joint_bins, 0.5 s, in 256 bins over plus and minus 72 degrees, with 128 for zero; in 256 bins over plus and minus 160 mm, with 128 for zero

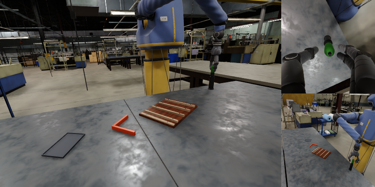R joints 94 -8 -115 105 -63 -1 57, 503 245 188, -4 1 -100, -81 59 4, 60, tips 0 -42 176, 15 40 178, -15 40 178. Torso joints 864. Base. Camera 1408 -690 374, -91 27 -31, 30 95 -6

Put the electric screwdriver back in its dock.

136 130 136 134 124 135 132 100 128 128 128 128 128 128 128 128 128 124 128 128 128
